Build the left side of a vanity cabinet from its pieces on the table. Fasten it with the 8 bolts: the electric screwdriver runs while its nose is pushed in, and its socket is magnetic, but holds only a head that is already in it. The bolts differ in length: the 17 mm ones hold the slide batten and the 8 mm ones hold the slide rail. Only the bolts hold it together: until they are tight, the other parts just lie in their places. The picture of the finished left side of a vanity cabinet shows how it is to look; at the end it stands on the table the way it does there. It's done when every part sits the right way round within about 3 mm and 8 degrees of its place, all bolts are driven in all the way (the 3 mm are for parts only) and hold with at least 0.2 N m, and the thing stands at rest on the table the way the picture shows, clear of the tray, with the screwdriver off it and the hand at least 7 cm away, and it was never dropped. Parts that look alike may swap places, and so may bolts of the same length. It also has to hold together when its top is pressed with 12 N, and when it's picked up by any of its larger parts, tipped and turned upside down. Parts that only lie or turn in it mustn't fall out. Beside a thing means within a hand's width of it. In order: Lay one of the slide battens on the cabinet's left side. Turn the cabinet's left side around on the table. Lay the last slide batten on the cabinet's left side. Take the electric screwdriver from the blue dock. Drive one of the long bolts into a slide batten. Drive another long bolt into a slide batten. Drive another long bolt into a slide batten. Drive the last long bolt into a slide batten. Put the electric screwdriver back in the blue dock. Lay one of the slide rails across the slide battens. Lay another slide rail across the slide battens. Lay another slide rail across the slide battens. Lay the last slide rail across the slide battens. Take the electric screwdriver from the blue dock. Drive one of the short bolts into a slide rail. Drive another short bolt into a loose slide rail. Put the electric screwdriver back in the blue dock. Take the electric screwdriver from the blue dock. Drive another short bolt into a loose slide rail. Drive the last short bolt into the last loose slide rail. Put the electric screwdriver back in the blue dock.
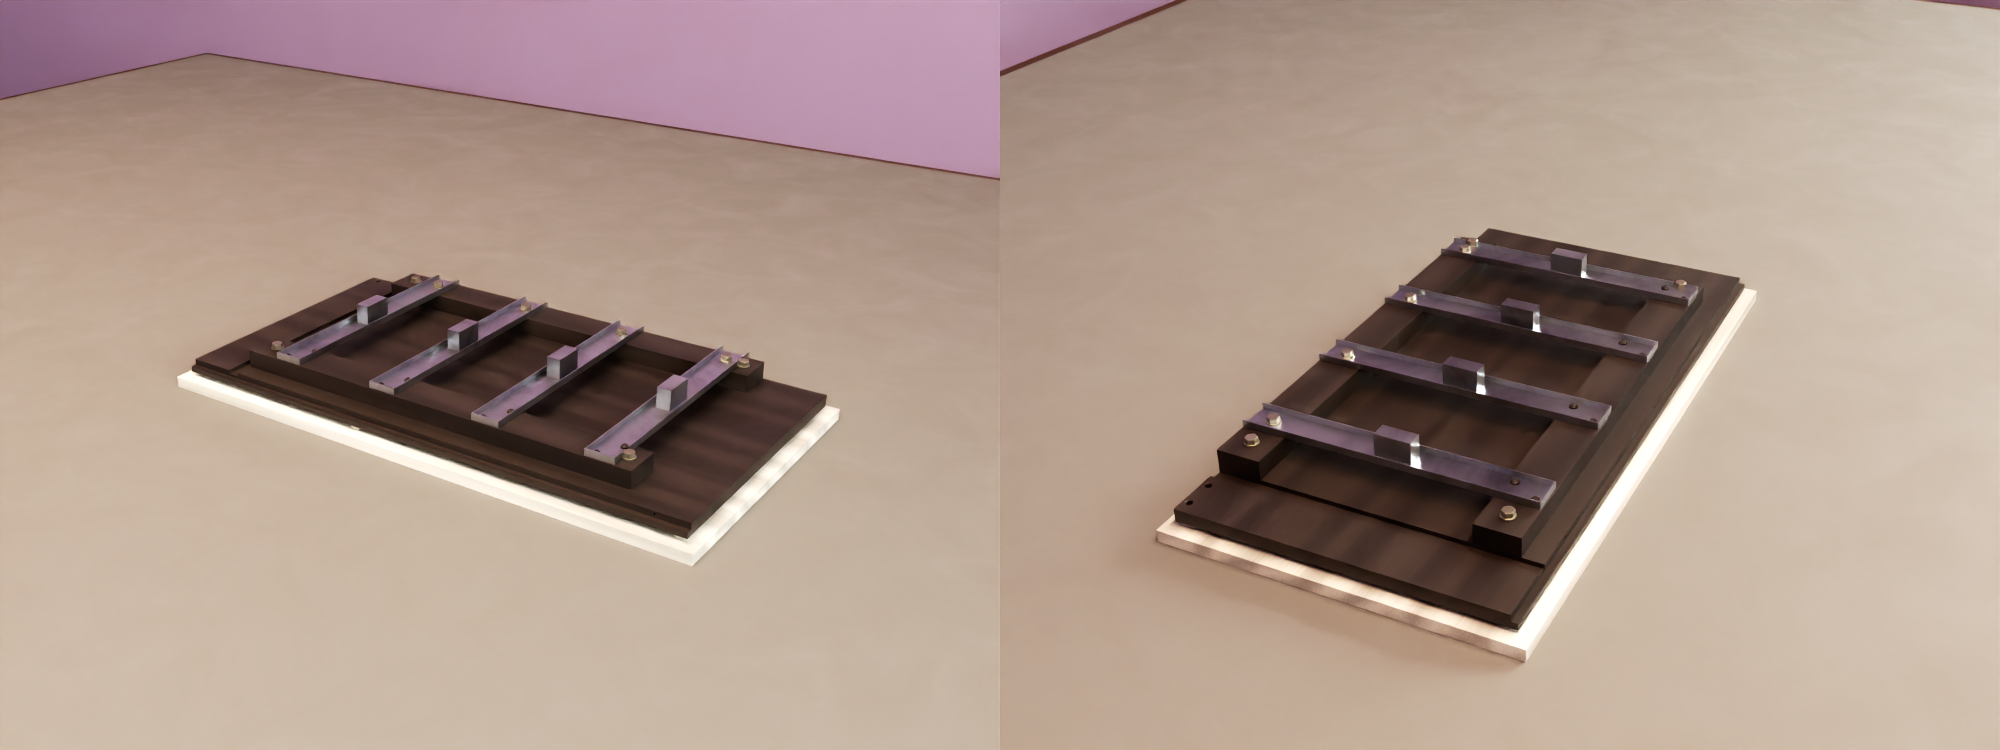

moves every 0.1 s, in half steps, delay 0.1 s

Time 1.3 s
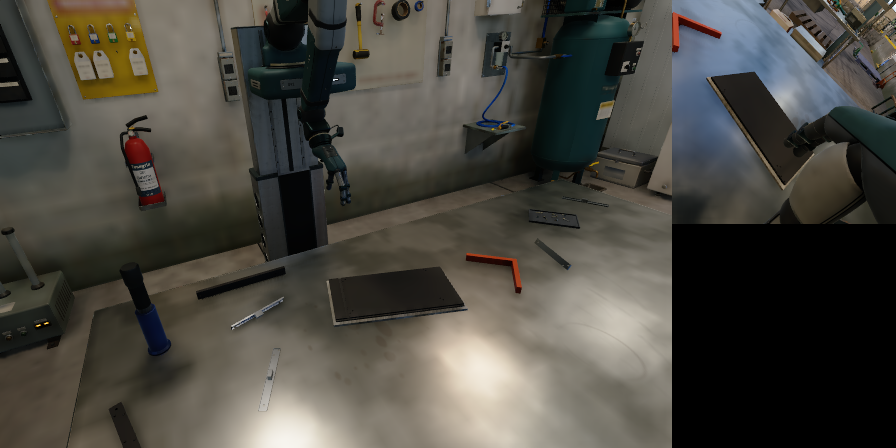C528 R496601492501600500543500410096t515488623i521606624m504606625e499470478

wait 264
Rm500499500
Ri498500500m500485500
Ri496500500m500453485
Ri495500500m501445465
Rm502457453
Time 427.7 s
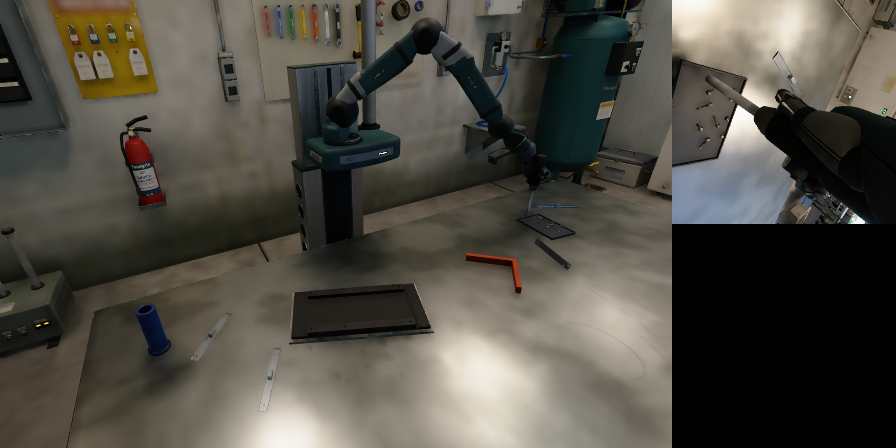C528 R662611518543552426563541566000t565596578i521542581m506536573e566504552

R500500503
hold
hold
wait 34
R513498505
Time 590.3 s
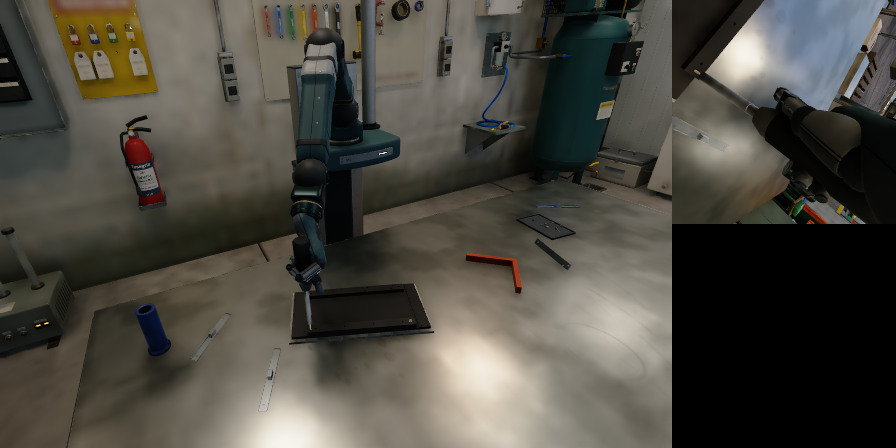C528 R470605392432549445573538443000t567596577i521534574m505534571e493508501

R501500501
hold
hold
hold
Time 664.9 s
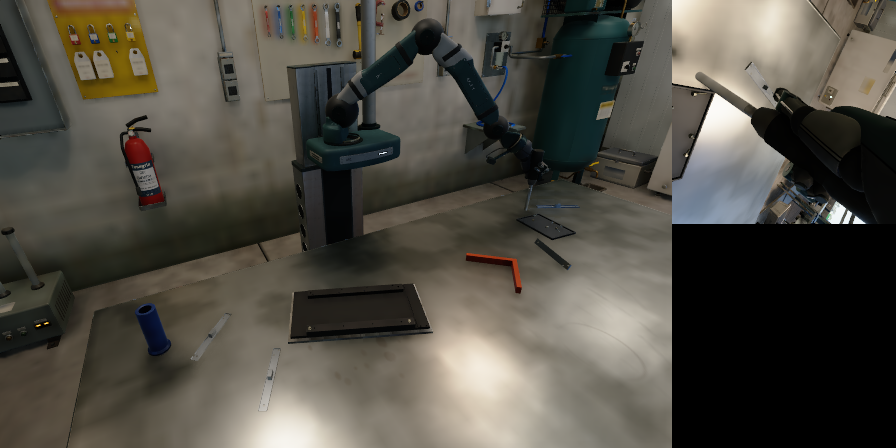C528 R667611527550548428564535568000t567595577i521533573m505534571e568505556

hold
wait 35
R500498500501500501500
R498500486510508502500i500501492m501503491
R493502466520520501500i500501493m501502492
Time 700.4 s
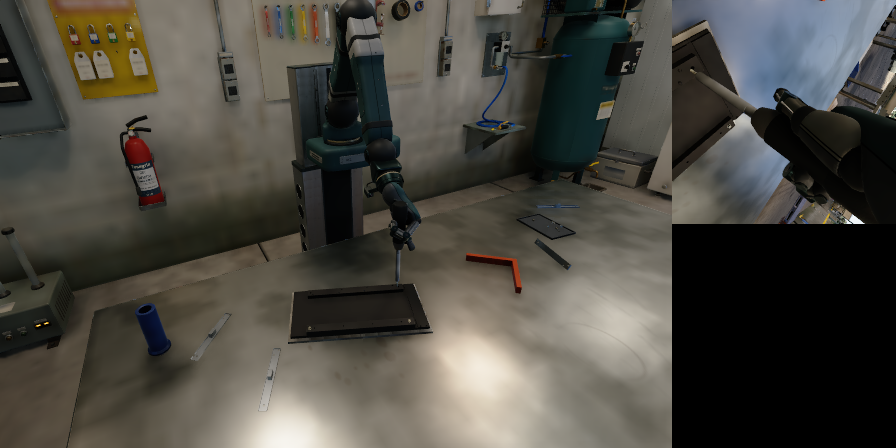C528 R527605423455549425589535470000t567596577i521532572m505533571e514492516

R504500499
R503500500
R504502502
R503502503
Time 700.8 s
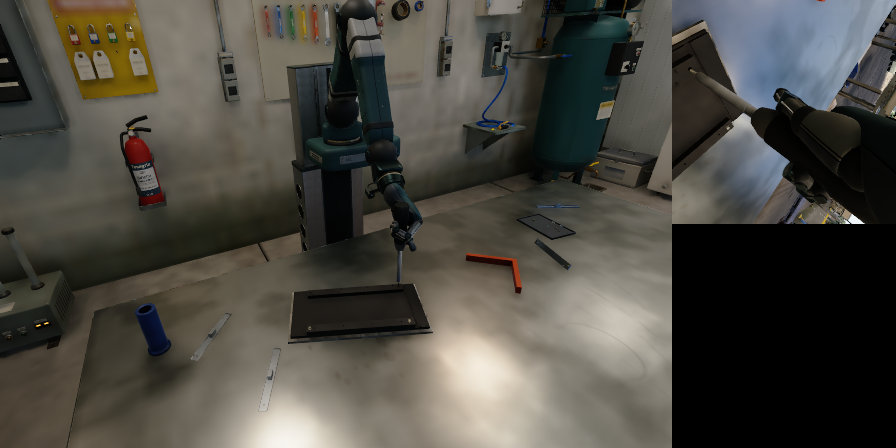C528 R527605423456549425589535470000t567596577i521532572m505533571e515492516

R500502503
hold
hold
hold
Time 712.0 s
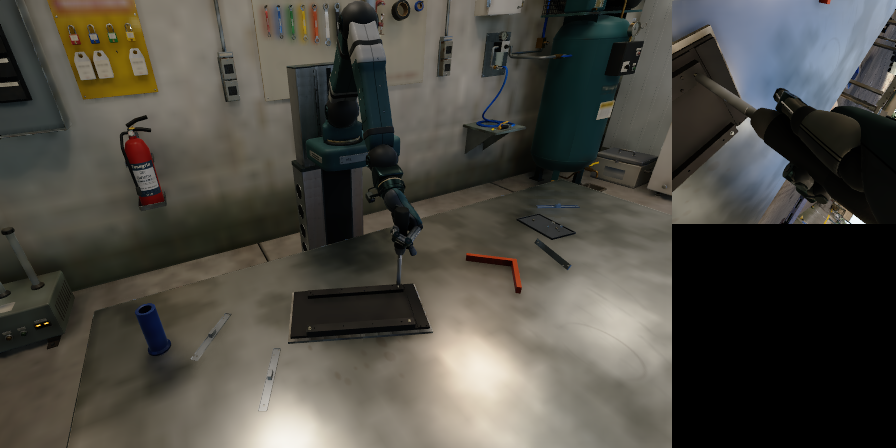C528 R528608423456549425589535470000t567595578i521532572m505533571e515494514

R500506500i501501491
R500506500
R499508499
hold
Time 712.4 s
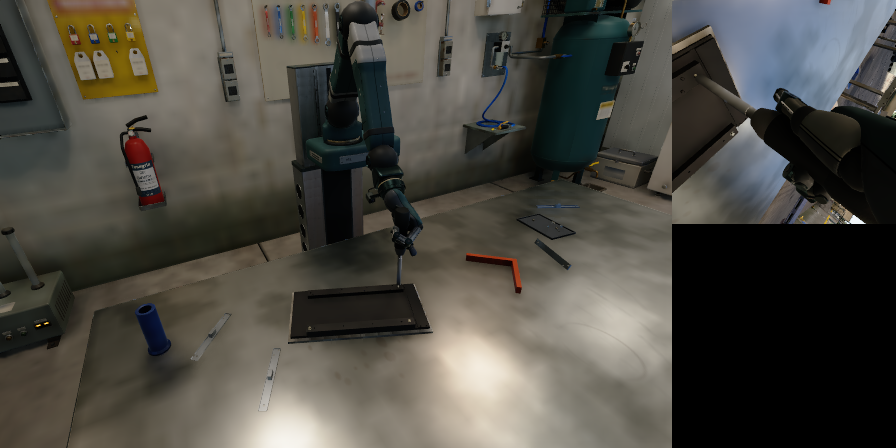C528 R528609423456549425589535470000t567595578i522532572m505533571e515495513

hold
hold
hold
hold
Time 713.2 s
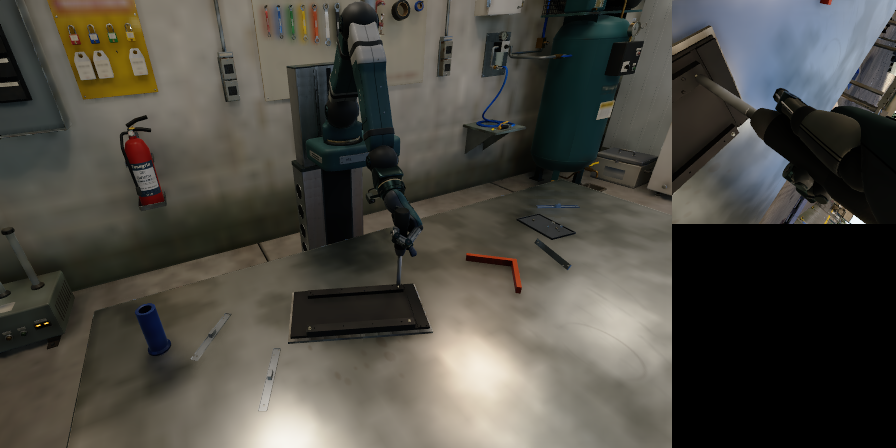C528 R528609423456549425589535470000t567595578i522532572m505533571e515495513

R499508499
hold
hold
hold
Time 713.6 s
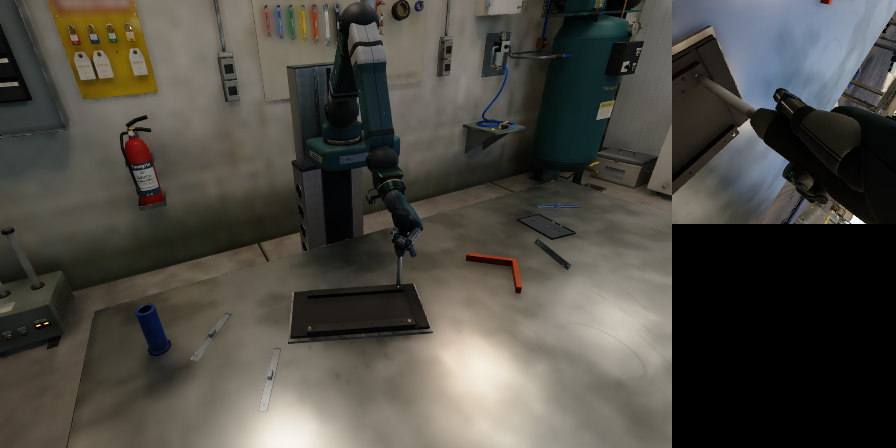C528 R528609423456549425589535470000t567595578i522532572m505533571e515495513

R500506500
hold
hold
hold
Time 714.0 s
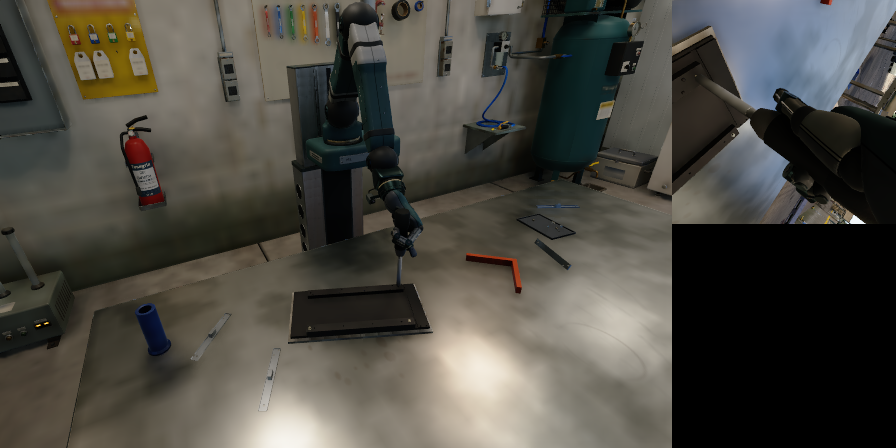C528 R528609423456549425589535470000t567595578i522532572m505533571e515495513

R497508500
hold
R500508500
hold
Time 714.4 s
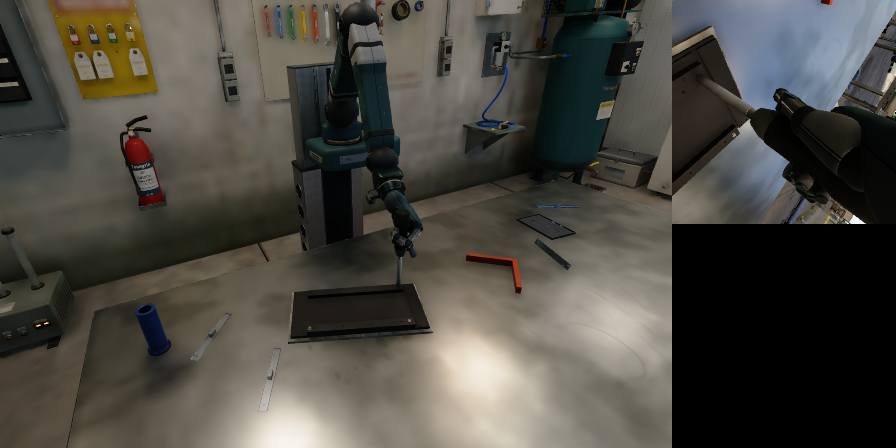C528 R528610423456549425589535470000t567595578i522532572m505533571e515495513

hold
R497508500
hold
hold
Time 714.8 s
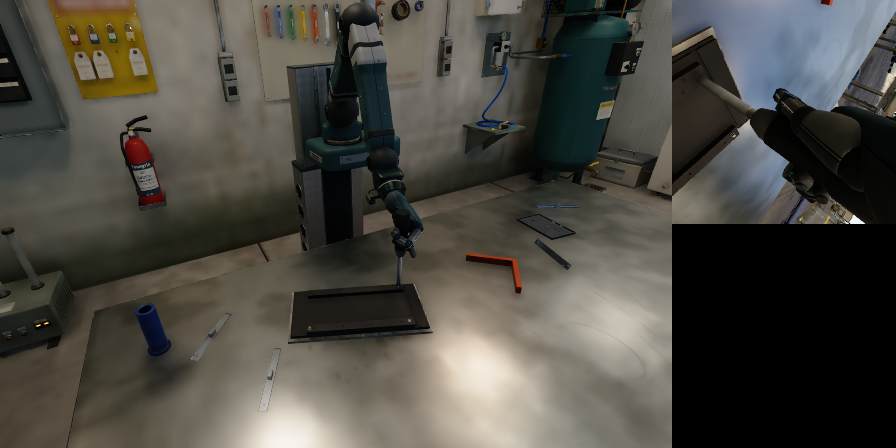C528 R528610423456549425589535470000t567595578i522532572m505533571e515495513

hold
hold
hold
R497508500
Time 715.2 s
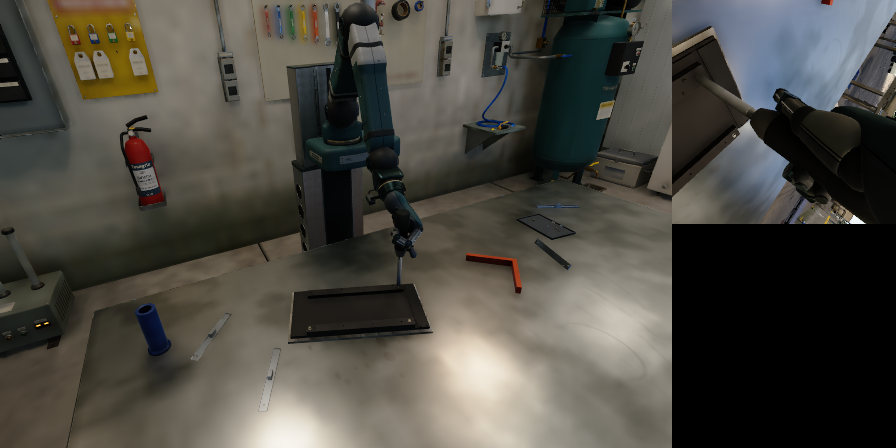C528 R528610423456549425589535470000t567595578i522532572m505533571e515495513

hold
hold
hold
R499508501
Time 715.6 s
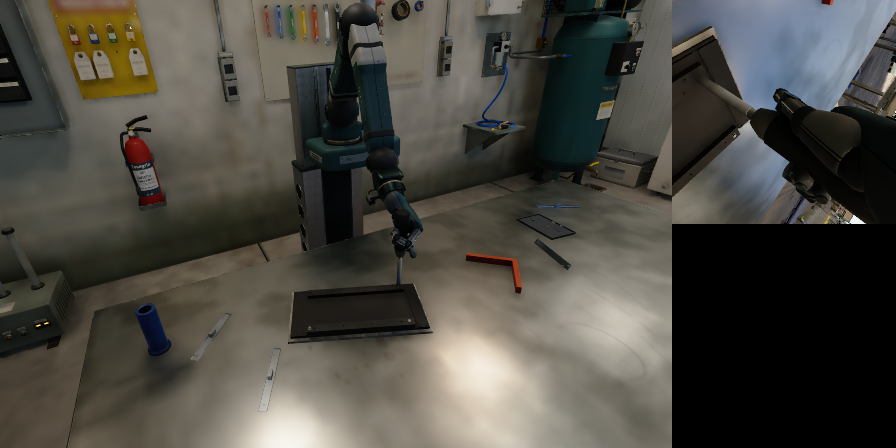C528 R528610423456549425589535470000t567595578i522532572m505533571e515495513

hold
hold
hold
hold
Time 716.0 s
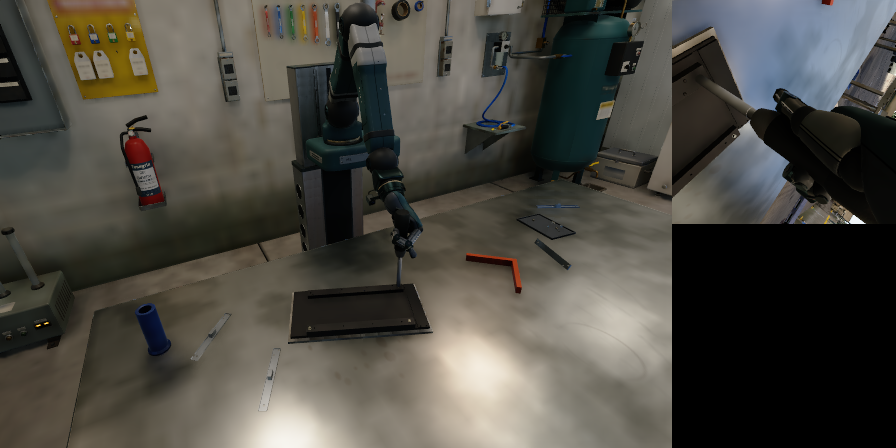C528 R528610423456549425589535470000t567595578i522532572m505533571e515495513

R499508501
hold
hold
hold
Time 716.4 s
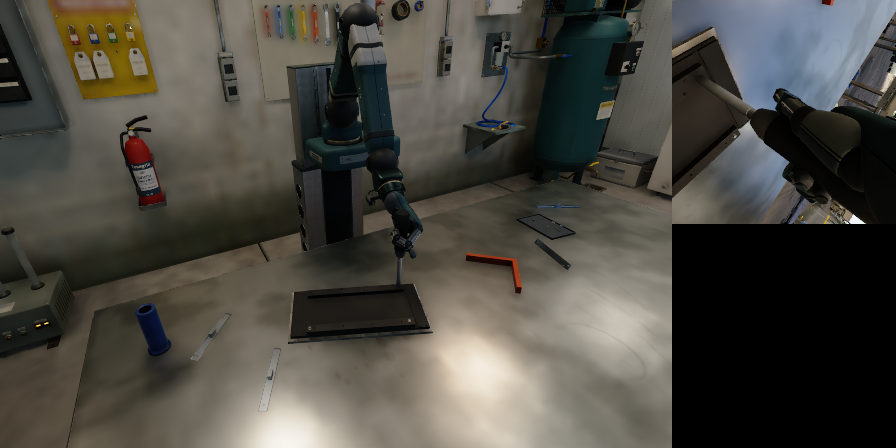C528 R528610423456549425589535470000t567595578i522532572m505533571e516495513

hold
hold
R500508500
hold
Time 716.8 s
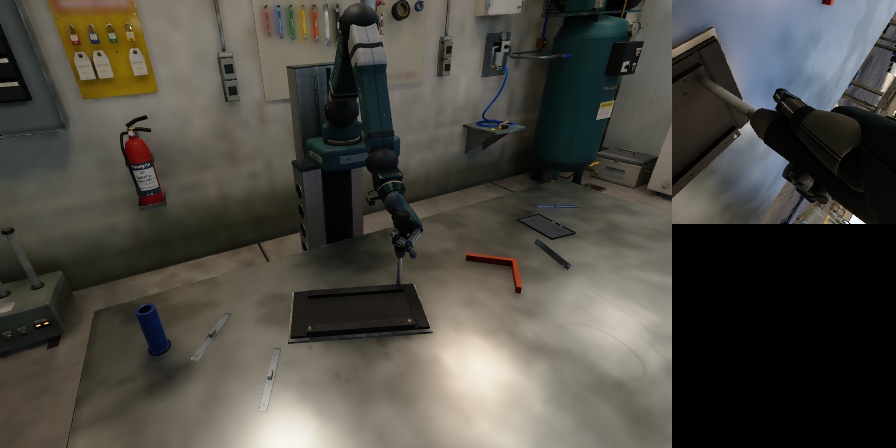C528 R528610423456549425589535470000t567595578i522532572m505533571e516495513

hold
R497508500
hold
hold
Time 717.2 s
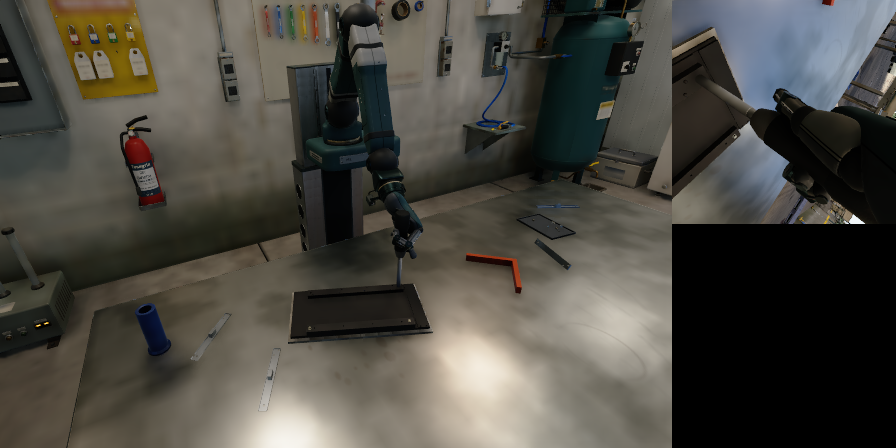C528 R528611423456549425589535470000t567595578i522532572m505533571e516496512

hold
hold
hold
hold
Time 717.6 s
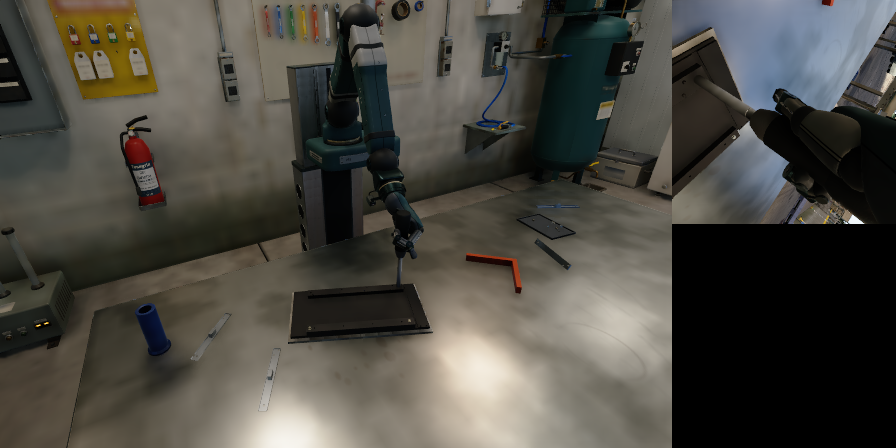C528 R528611423456549425589535470000t567595578i521532572m504533571e516496512

R497508500
R497508500
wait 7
R497506500
R499502501500500500500
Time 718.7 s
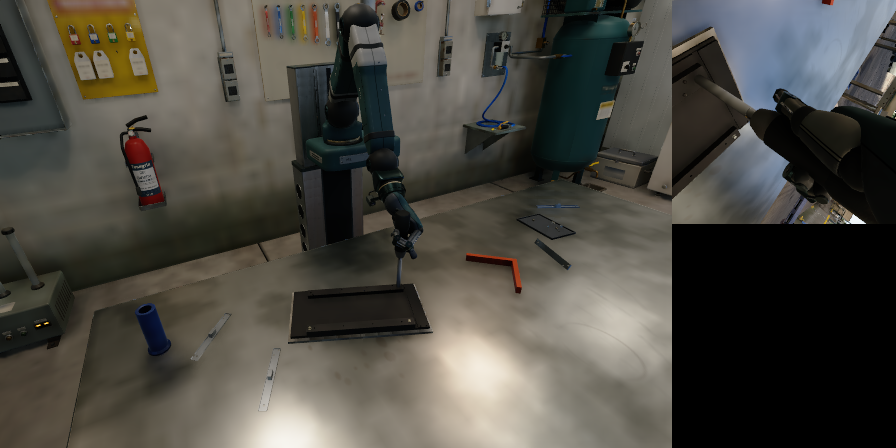C528 R528611423456549425589535470000t567595578i521532572m504533571e516496512

R500498500
R501496499501500499500
hold
hold
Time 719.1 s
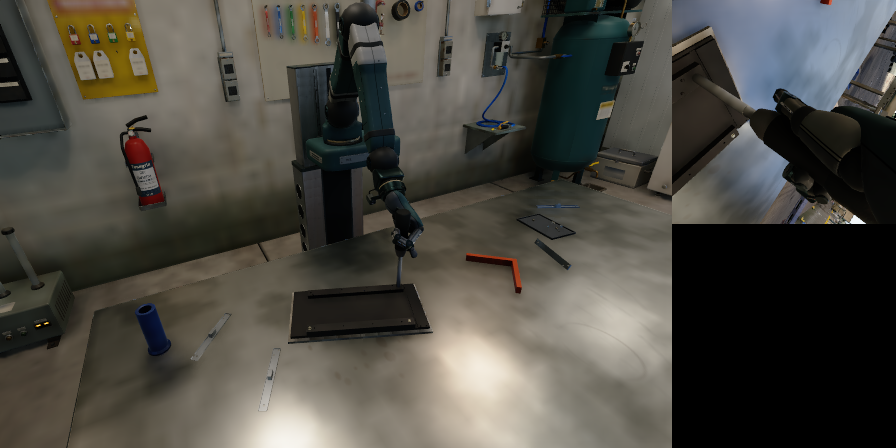C528 R528610423456550425589535470000t567595578i521532572m504533571e515495513

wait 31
Rm501503490
R500500500i500502492m501503491
R503498500500500500500i500502493m501503492
R508498500503496503500
R517498498505490509500m500503493
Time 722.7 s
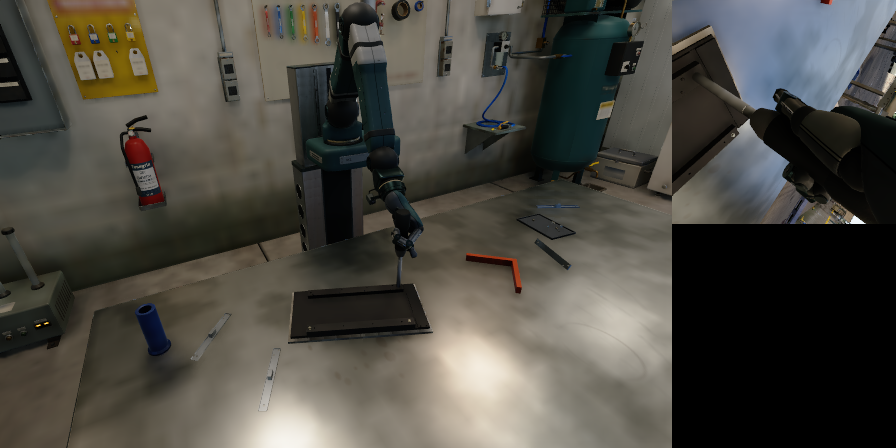C528 R528610423456549425589536472000t567595578i521532573m505533571e516495513

R528498495507484516500i501501493
R538498494508478520500
R543500496508474523500i500501494
R544504497509472524500
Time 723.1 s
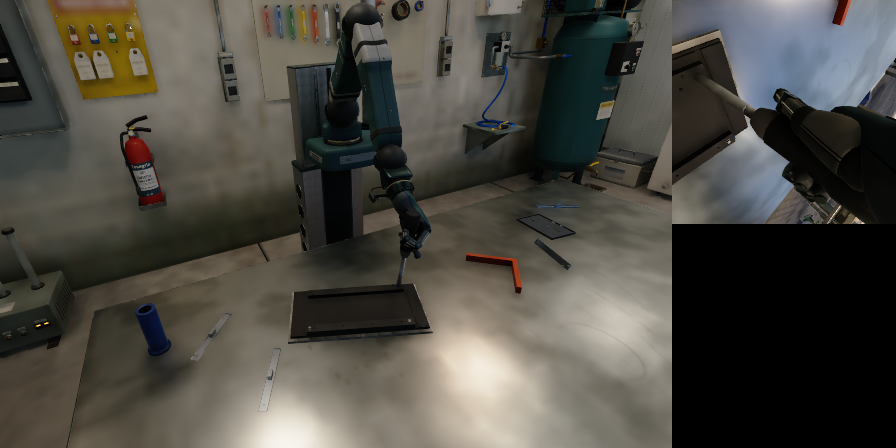C528 R536610421462546420585551489000t567596578i521532573m505534571e518496513

R545506499511472523500
R544508500511472523500
R544512503511470523500
R544514506511470523500
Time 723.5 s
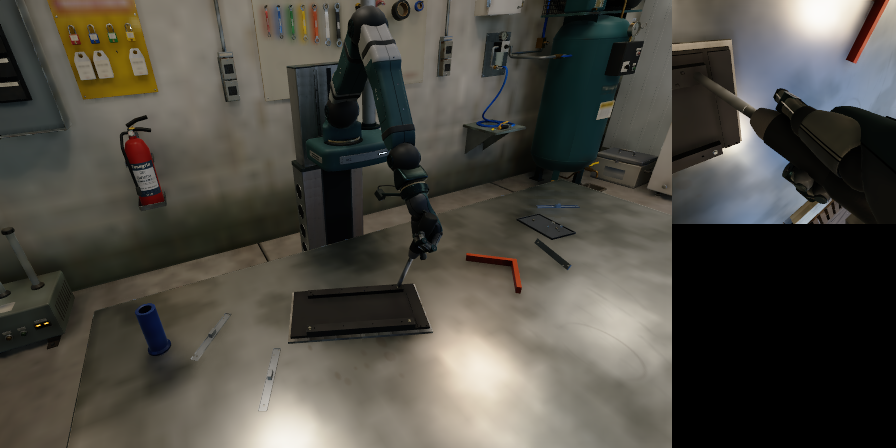C528 R545612421471545416575566509000t567596578i521532573m504534571e522498512

R541514509511470523500
R538514511509470522500m501502493
R534512513508470520500
R531512512508474517500
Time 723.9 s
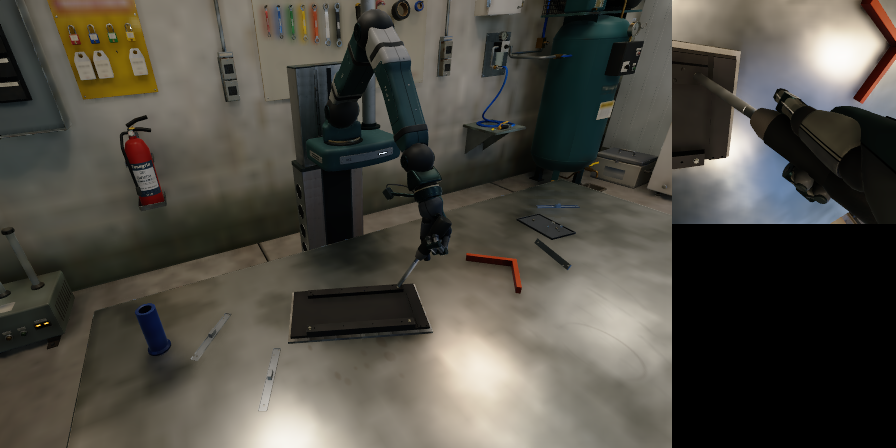C528 R552615422481546413561575526000t567596578i521532573m505534571e526500511

R524508511507480513500
R517504506505486509500
R510498505
R508492503
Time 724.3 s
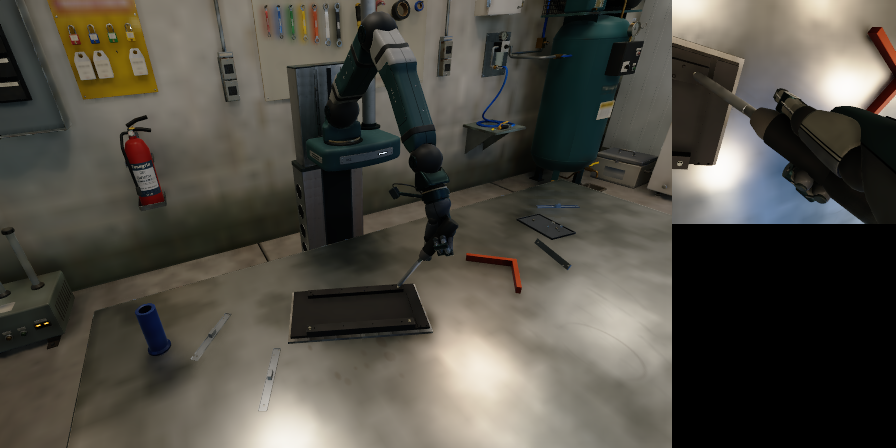C528 R555616423487547413553578534000t567596578i521532573m505534571e527501511

R507488504
R507484502
R506480500
R504478499500498500500
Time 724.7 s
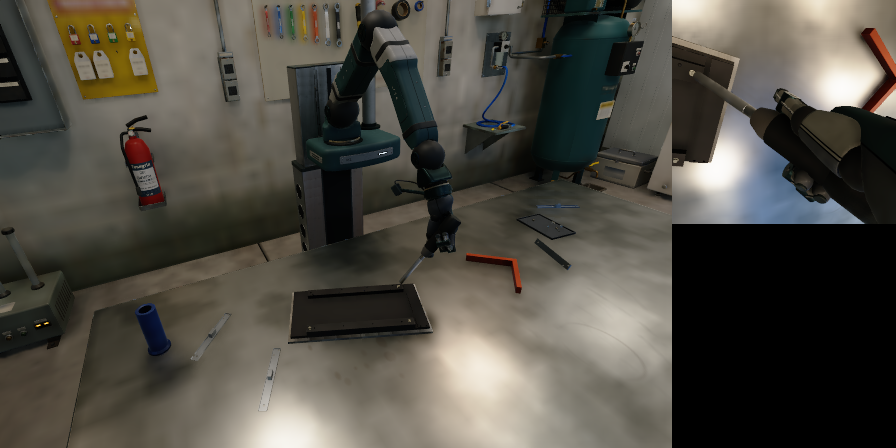C528 R557612423487548413553577534000t567596578i521532573m505534571e527499513

R503486500
hold
hold
hold
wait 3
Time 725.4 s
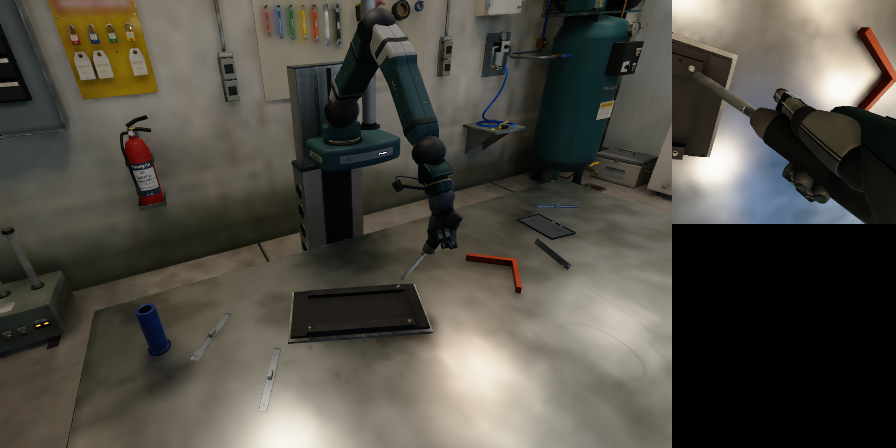C528 R557612423487547413553578535000t567596578i521532573m505534571e527498513

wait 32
R501496501
R515488502501500499500
R537480504500498497500
R565480508499496493500
R586484513497496491500
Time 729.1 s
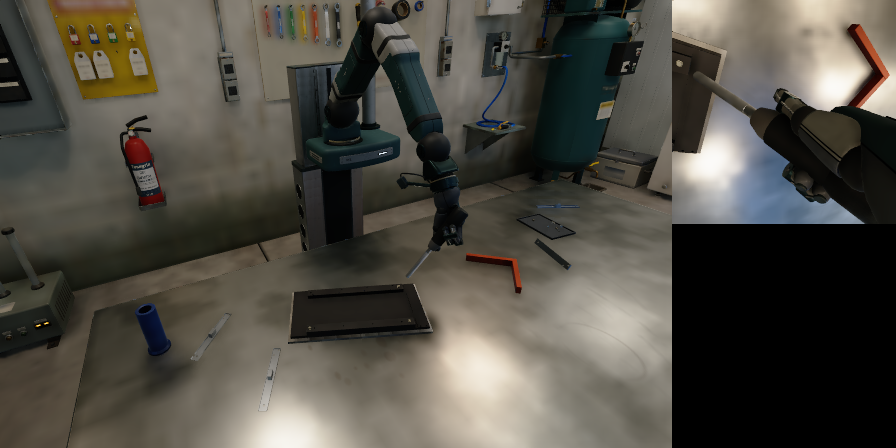C528 R566608424490547412555576535000t567596578i521532573m505534571e529498515

R597490519498496489500
R598494526498494489500
R598492532498494489500
R598490535499494487500
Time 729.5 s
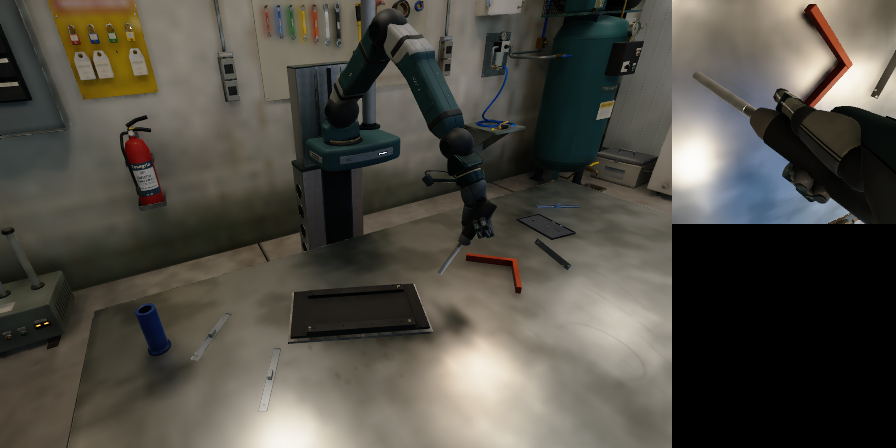C528 R586607429497546411560572535000t567596578i521532573m505534571e536499517

R598488535499494487500
R595488537500494489500
R593490544500494489500
R592492551502494487500
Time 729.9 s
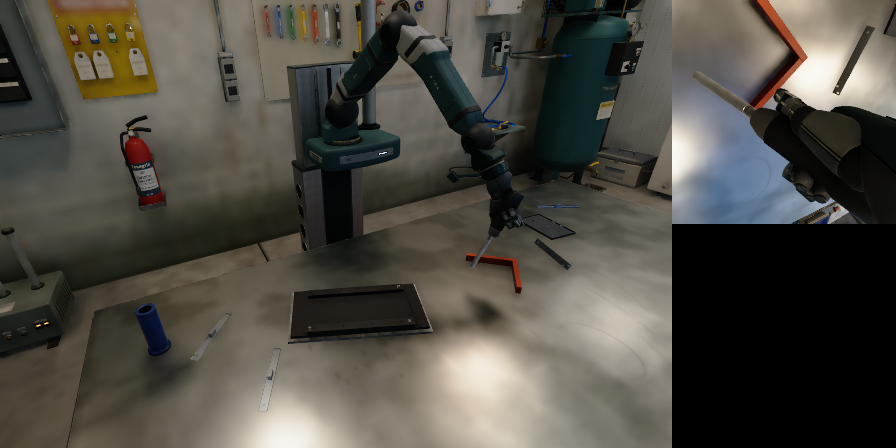C528 R603605435504545411564568537000t567596578i521532573m505534571e543501521

R591494554502494487500
R591494557502492487500
R589492557502492487500
R586492560503494489500
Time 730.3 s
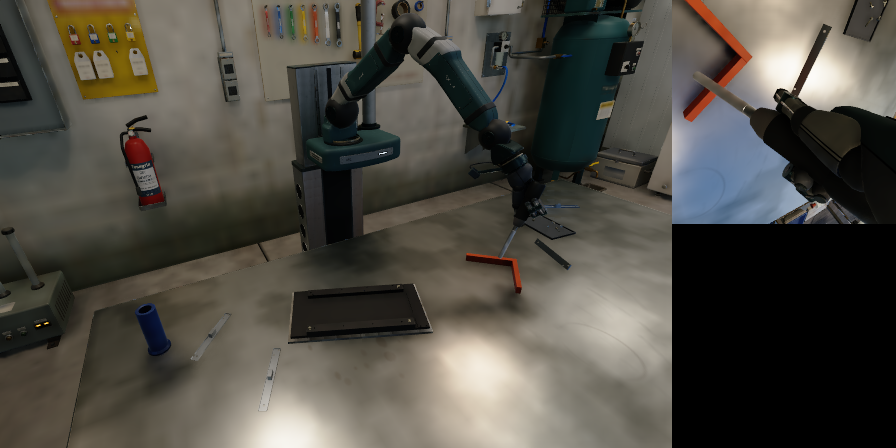C528 R624603447513545412568561541000t567596578i521532573m505534571e550502525

R584492564503492489500
R583492568503492489500
R578494572505492487500
R572496575505494487500
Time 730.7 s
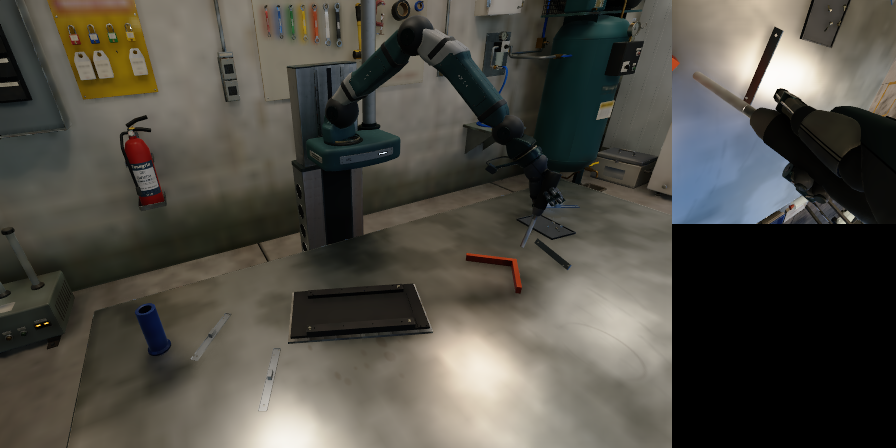C528 R639602458520546413571555545000t567596578i521532573m505534571e556504530

R568496576505492487500
R567494577506492489500
R568494579506492489500
R567500580506492489500
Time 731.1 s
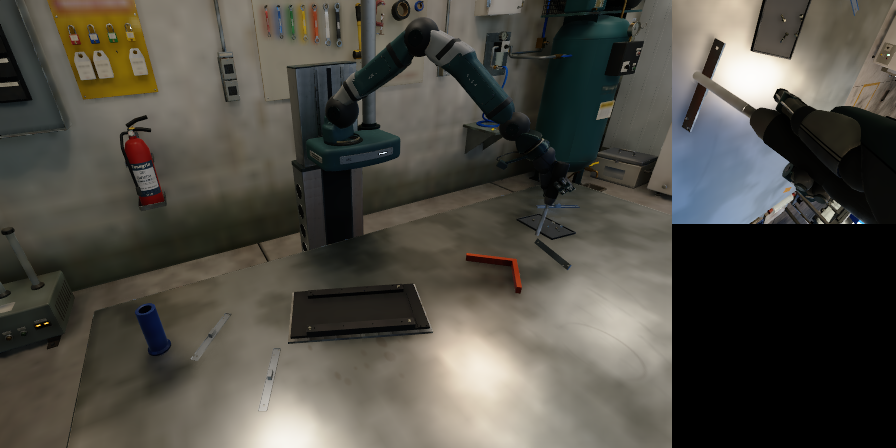C528 R655602475529546416573546550000t567596578i521532573m505534571e561505536

R561502583506492489500
R554502584507492490500
R554500587507492490500
R554502587507492490500
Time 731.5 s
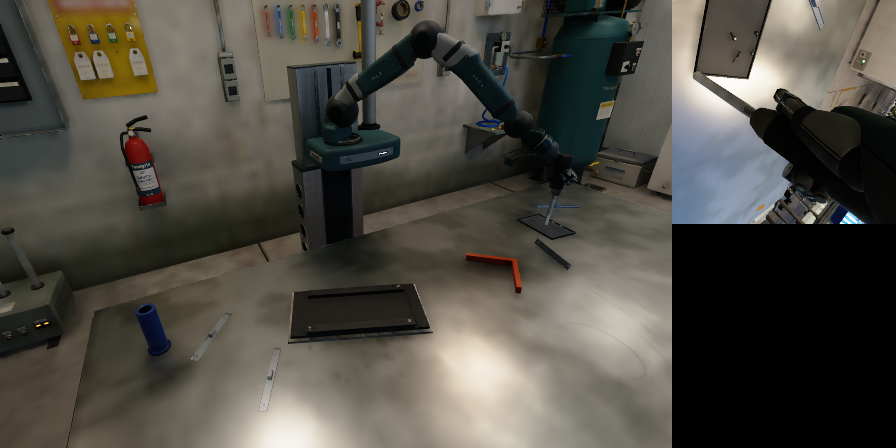C528 R667602492536547420573539556000t567596578i521532573m505534571e565507542

R545514578507492490500
R533528565506494492500
R518540540
R508542520
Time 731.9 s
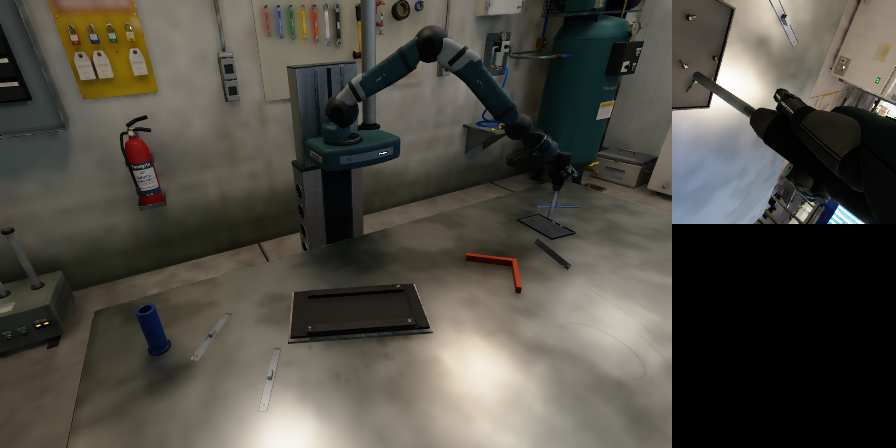C528 R673608502541548422573534559000t567596578i521532573m505534571e570511546

R501528507
hold
hold
hold
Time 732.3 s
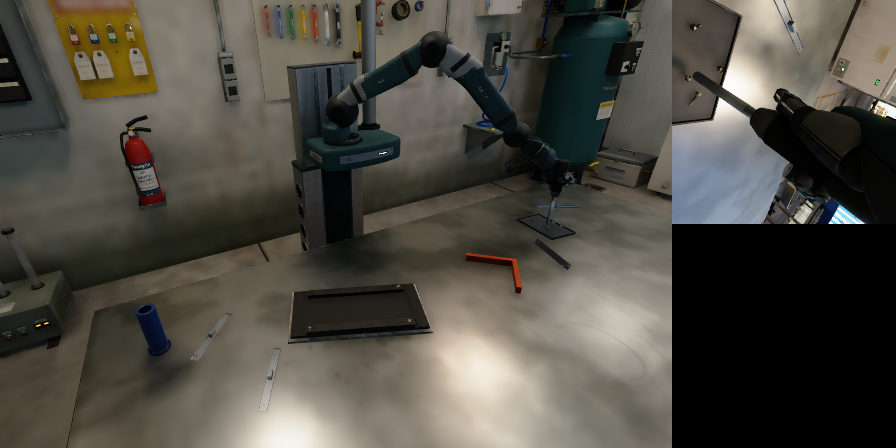C528 R673612503541548423573534560000t567596578i521532573m505534571e571513546

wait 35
R497498506
R488496514500498500500
R481494521
R478492520
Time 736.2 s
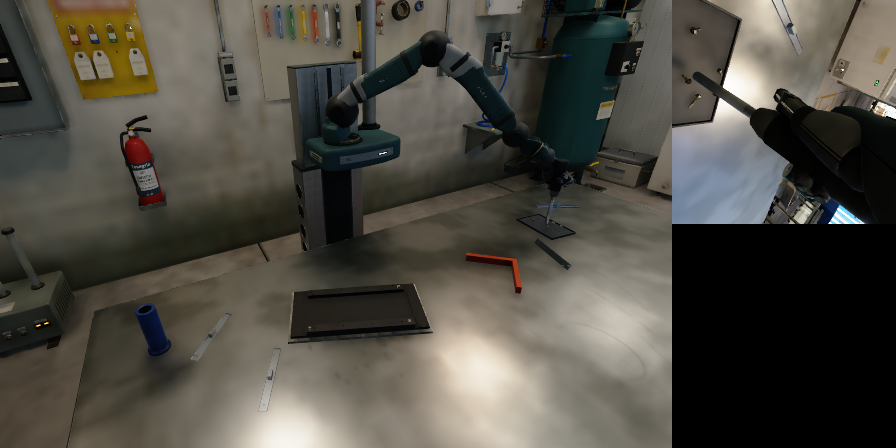C528 R671611505542548423572534560000t567596578i521532573m505534571e570511547

R481496515
R491496508501500501500
hold
R499498501
